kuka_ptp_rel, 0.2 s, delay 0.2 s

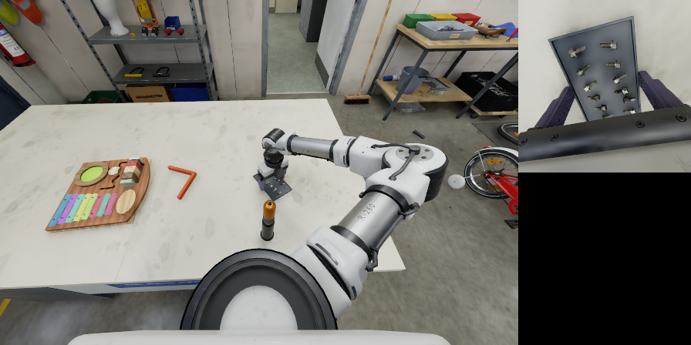R joints 57 96 -112 107 -91 68 16, 704 -55 14, 0 -2 -100, 56 -83 1, 96. Torso joints 636. Base. Head 0 52. Camera 245 0 661, 62 0 -79, 0 -100 0

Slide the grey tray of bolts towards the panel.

PTP_REL {A1 -0.42, A2 -0.03, A3 0.03, A4 0.21, A5 -0.16, A6 0.02, A7 2.20}
GRIP(85.9)
